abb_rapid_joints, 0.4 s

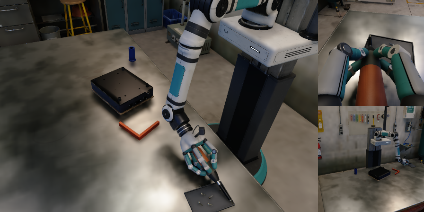R joints -16 76 91 93 65 -23, 484 365 54, -14 91 -40, 64 -23 -73, 31, tips 0 -21 145, 19 -6 146, 13 19 146, -15 21 146, -23 -7 146. Torso joints 791. Base. Camera 874 729 773, -34 -68 -65, -90 43 2
MoveAbsJ [-16.5,76.4,91.2,92.8,65.3,-23.2], vmax, fine, tool0;
g_MoveTo 30.5;
Set_thumb [0.0,-21.3,145.3];
Set_index [19.5,-5.8,145.7];
Set_middle [12.8,19.0,145.9];
Set_ring [-15.1,20.6,146.1];
Set_little [-23.4,-6.7,145.5];
Set_torso [791.0];
Set_base [0.0,0.0,0.0];

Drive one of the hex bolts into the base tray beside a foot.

MoveAbsJ [-16.9,76.4,90.6,92.3,65.2,-9.7], vmax, fine, tool0;
g_MoveTo 15.4;
Set_thumb [-2.0,-6.5,137.5];
Set_index [-8.5,1.3,126.7];
Set_middle [-3.3,-1.0,130.9];
Set_ring [0.9,-8.4,125.1];
Set_little [9.6,7.2,120.5];
Set_base [-0.1,-0.3,0.0];
